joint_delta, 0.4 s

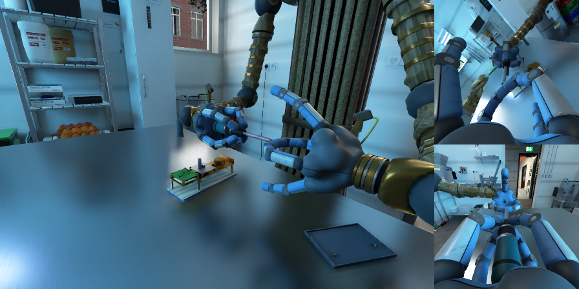R joints 25 7 -40 84 95 -74 44, 583 128 208, 3 100 1, 71 -1 -70, 24, tips 0 -21 178, 21 1 178, -1 23 178, -23 -1 178. L joints 72 26 -67 71 113 -100 -8, 581 241 205, 0 -100 0, -100 0 -1, 0, tips 0 5 160, 115 0 177, -3 -6 160, -116 0 177. Torso joints 474. Base. Camera 945 519 345, -57 -76 -32, -80 60 1

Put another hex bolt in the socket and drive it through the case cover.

R497503496503490499509485t500528482i462500472m500460470r538501472 L498503503495502496498500t500493495i500500500m502512490r500500500 B500500500
